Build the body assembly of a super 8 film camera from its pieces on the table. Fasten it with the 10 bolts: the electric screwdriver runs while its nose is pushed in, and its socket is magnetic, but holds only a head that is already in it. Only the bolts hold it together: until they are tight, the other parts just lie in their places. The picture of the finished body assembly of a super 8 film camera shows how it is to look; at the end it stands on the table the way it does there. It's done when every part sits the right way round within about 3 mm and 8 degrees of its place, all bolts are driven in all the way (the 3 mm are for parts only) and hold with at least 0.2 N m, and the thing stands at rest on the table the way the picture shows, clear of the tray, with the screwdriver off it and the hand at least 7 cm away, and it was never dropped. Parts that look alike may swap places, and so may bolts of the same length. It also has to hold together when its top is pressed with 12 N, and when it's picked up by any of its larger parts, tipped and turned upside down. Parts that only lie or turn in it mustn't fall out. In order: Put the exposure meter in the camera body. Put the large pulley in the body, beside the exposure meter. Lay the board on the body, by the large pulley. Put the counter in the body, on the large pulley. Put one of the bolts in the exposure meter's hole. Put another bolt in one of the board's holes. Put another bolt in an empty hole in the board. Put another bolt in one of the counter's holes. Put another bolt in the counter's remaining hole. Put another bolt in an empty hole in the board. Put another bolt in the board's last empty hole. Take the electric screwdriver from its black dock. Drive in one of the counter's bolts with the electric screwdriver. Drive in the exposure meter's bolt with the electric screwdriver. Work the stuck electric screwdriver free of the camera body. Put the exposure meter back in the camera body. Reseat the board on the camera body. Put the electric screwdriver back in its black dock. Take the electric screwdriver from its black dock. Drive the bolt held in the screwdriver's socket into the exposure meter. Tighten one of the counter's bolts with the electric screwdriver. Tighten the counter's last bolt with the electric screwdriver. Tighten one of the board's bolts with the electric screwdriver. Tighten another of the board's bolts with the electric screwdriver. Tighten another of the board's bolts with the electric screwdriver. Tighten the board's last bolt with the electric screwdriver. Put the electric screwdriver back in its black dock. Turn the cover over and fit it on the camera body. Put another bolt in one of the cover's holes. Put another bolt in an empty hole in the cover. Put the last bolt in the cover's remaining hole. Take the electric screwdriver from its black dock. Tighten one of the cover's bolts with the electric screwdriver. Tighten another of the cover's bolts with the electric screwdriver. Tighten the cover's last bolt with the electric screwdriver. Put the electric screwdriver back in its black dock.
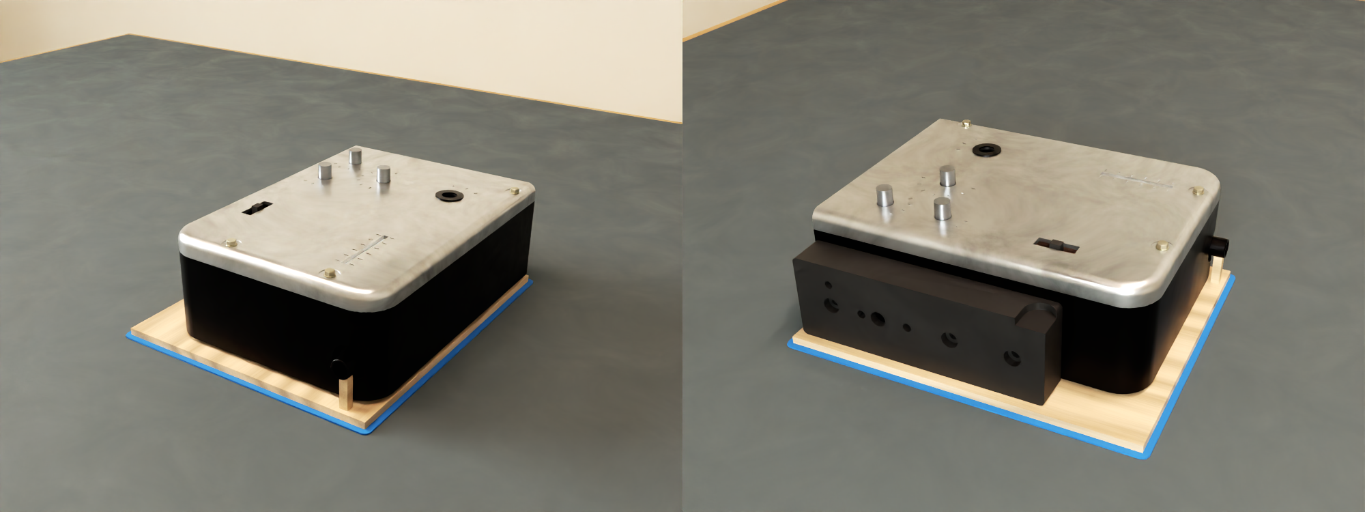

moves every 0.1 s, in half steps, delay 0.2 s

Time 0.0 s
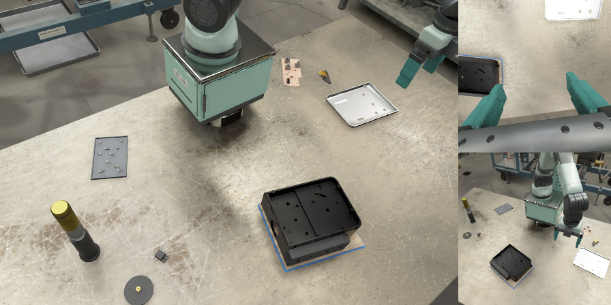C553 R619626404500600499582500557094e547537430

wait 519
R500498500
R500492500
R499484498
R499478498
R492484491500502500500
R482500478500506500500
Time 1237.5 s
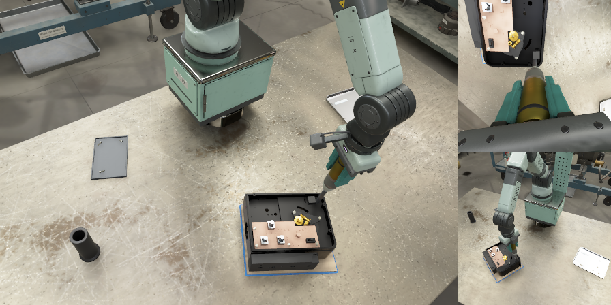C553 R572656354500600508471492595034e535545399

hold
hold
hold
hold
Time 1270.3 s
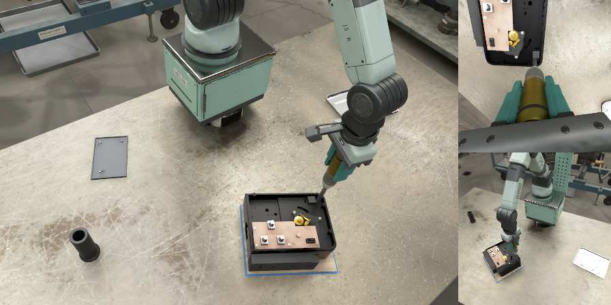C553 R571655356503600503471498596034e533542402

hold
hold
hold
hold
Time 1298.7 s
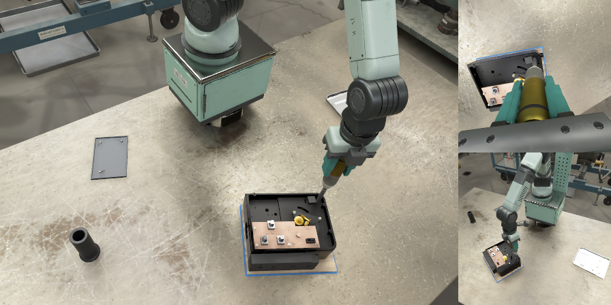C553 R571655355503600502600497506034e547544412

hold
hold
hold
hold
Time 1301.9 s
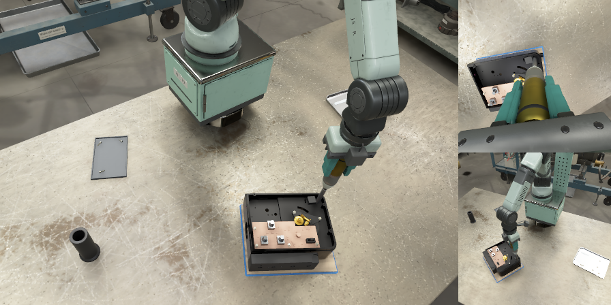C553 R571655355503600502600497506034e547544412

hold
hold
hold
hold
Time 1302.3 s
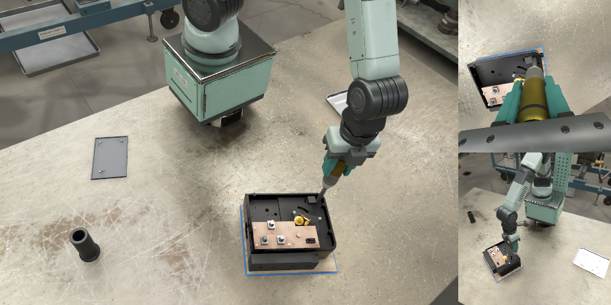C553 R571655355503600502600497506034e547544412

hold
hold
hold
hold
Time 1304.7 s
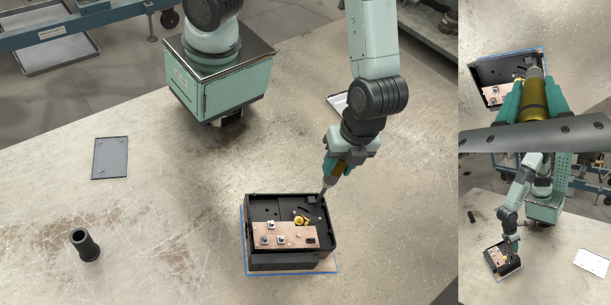C553 R571655355502600502600498506034e547544412

hold
hold
R500498500
hold
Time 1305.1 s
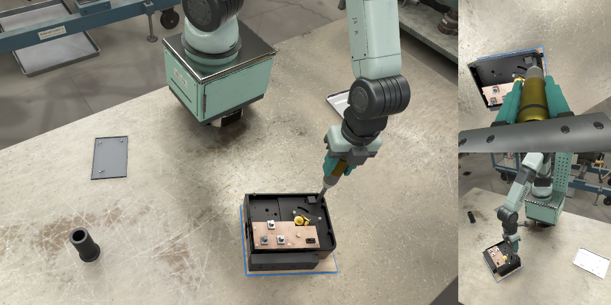C553 R571655355502600502600498506034e547544412

hold
hold
hold
hold
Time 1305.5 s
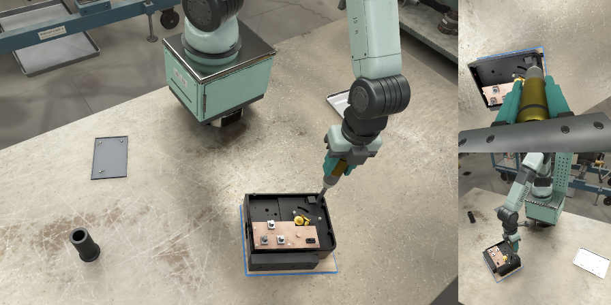C553 R571655356501600502600498506034e547544413

hold
hold
hold
hold
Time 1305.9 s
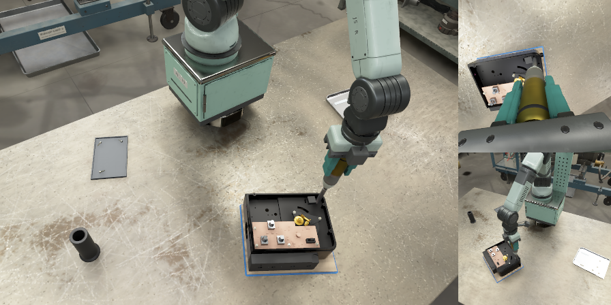C553 R571655356502600502600498506034e547544412

hold
hold
hold
hold
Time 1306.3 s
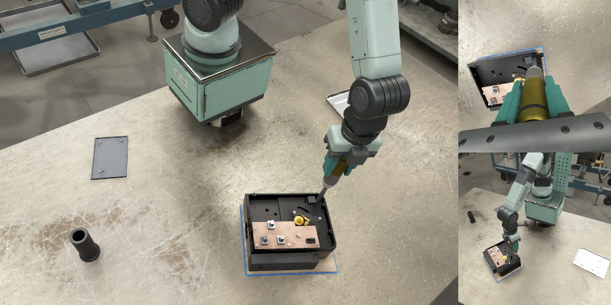C553 R571655355502600502600498506034e547544412

hold
hold
hold
hold
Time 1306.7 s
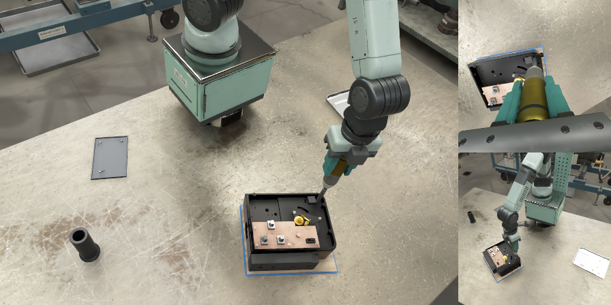C553 R571655356502600502600498506034e547544412

hold
hold
hold
hold
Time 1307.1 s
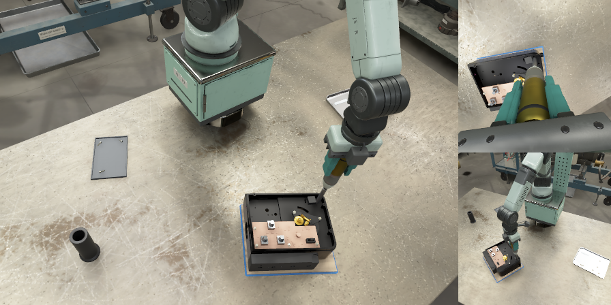C553 R571655355502600502600498506034e547544412

hold
hold
hold
hold
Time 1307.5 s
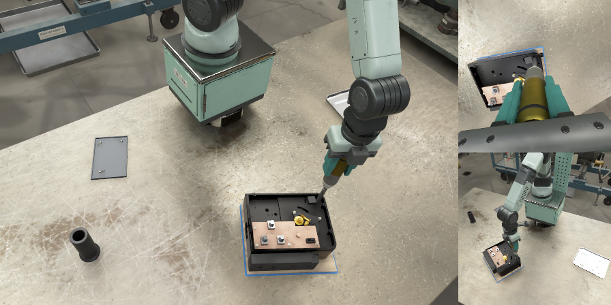C553 R571655355502600502600498506034e547544412

hold
hold
hold
hold
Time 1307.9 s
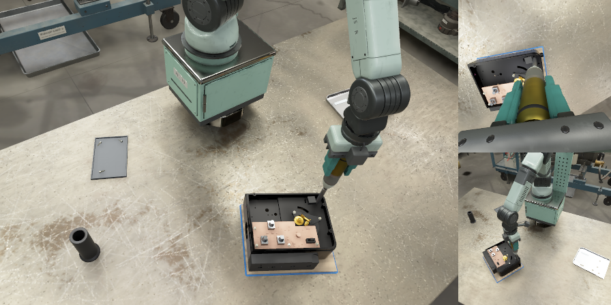C553 R571655355502600502600498506034e547544412

hold
hold
hold
hold
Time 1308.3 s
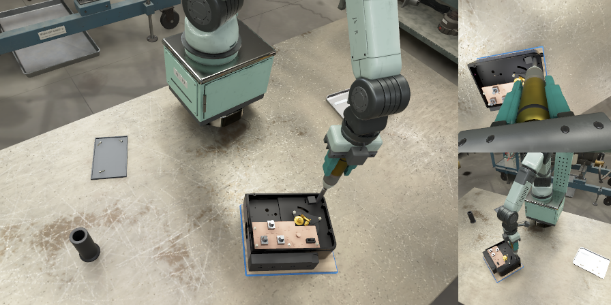C553 R571655356502600502600498506034e547544412

hold
hold
hold
hold
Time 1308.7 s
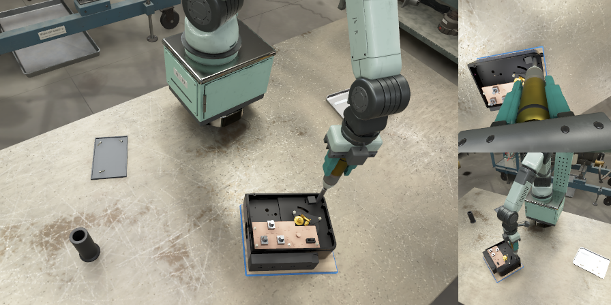C553 R571655356502600502600498506034e547544413

hold
hold
hold
hold
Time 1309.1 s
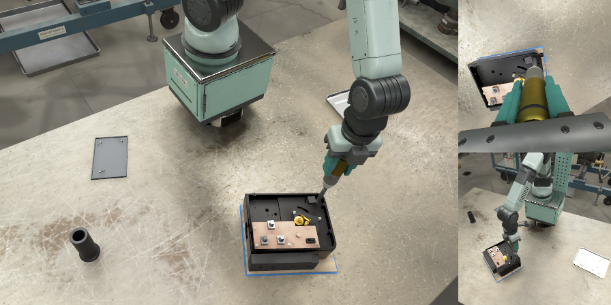C553 R571655355502600502600498506034e547544413

hold
hold
hold
hold
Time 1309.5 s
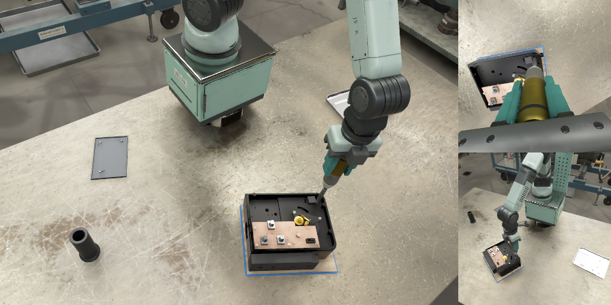C553 R571655355502600502600498506034e547544412

hold
hold
hold
hold
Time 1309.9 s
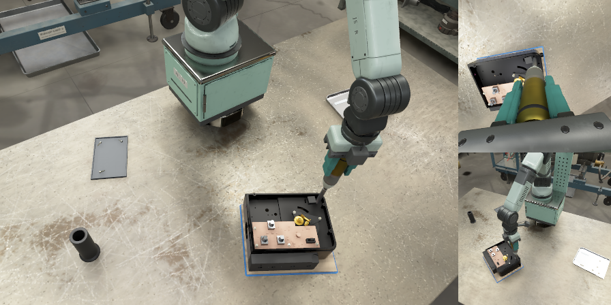C553 R571655355502600502600498506034e547544412

hold
hold
hold
hold
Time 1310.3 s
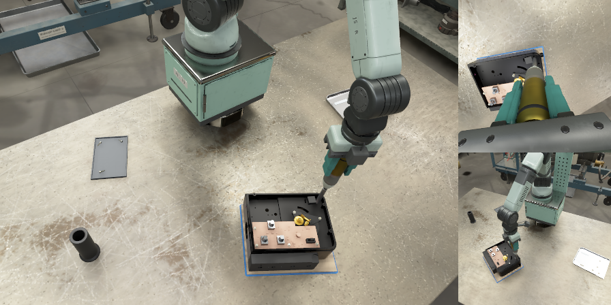C553 R571655355502600502600498506034e547544412

hold
hold
hold
hold
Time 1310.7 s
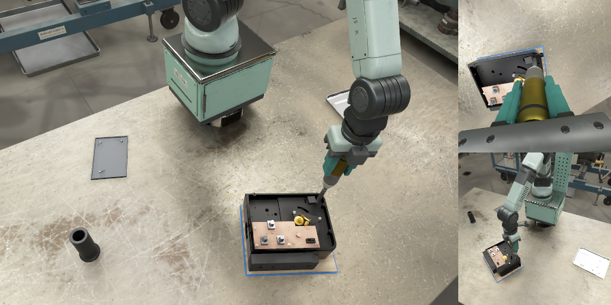C553 R571655355502600502600498506034e547544412

hold
hold
hold
hold
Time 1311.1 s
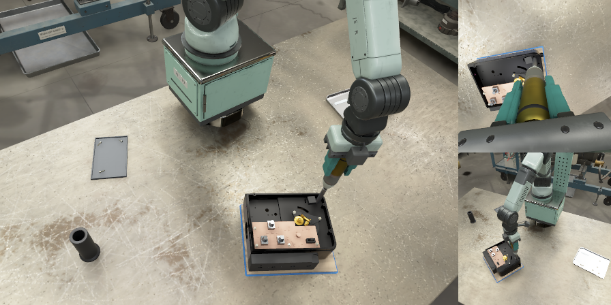C553 R571655355502600502600498506034e547544412

hold
hold
hold
hold
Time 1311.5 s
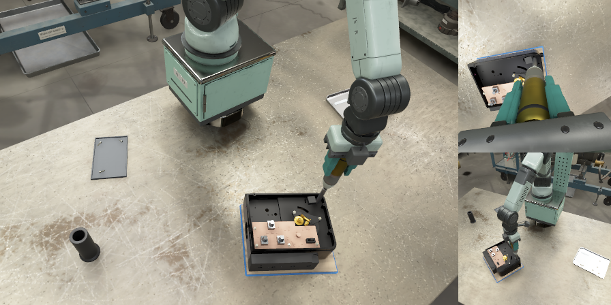C553 R571655355502600502600498506034e547544412

hold
hold
R500500500
R500506500498500501500
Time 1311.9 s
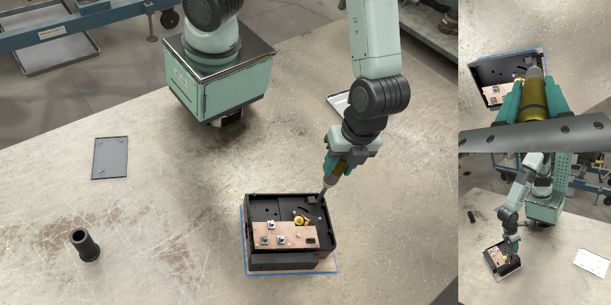C553 R571655355502600502600498506034e547544412

R499510498500500500500
R500514500
R500516500499500498500
R500518500
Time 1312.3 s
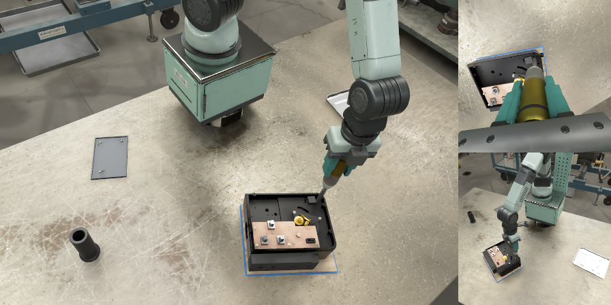C553 R571656355502600502600498506034e547545412

R500520500
R501520502499502498500
hold
hold
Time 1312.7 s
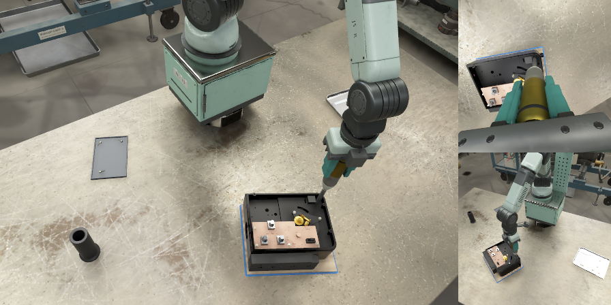C553 R571656355502600503600498506034e547545411

hold
hold
hold
hold
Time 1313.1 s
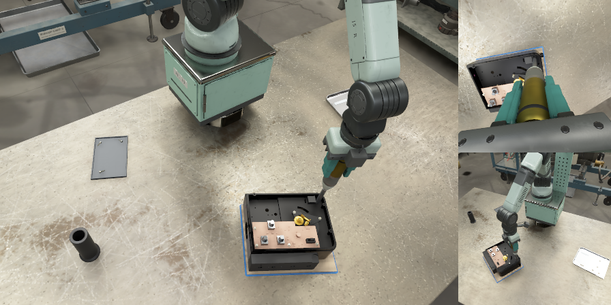C553 R571656355502600503600498506034e547545411

hold
hold
hold
hold
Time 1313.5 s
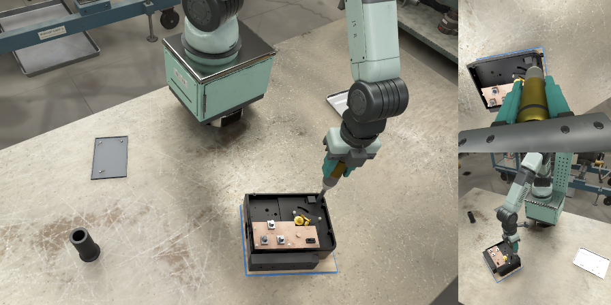C553 R571656355502600503600498506034e547545411

hold
hold
hold
hold
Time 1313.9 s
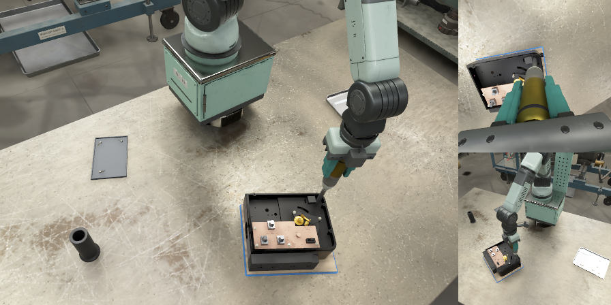C553 R571656355502600503600498506034e547545411

hold
hold
hold
hold
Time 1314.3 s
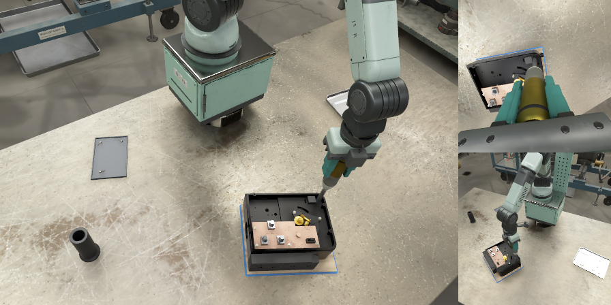C553 R571656355502600503600498506034e547545411

hold
hold
hold
hold
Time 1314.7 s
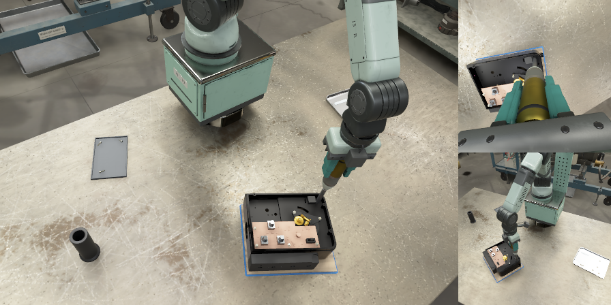C553 R571656355502600503600498506034e547545411

hold
hold
hold
hold
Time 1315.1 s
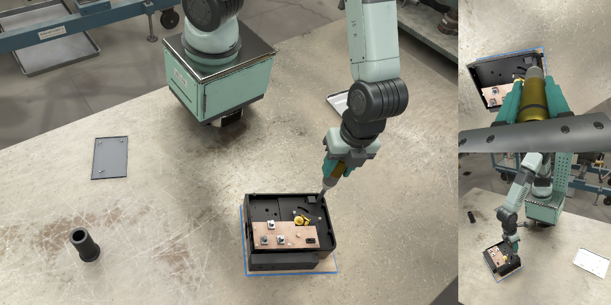C553 R571656355502600503600498506034e547545411

hold
hold
hold
hold
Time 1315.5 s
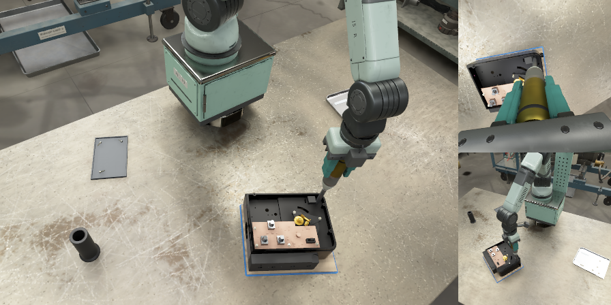C553 R571656355502600503600498506034e547545411

hold
hold
hold
hold
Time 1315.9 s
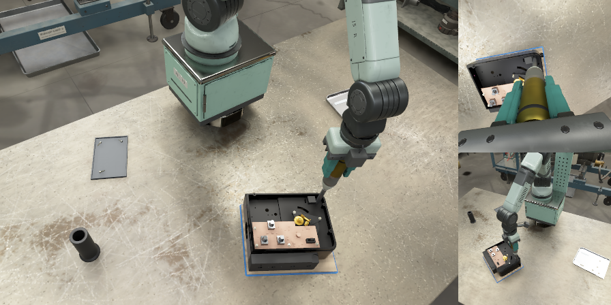C553 R571656355502600503600498506034e547545411

hold
hold
hold
hold
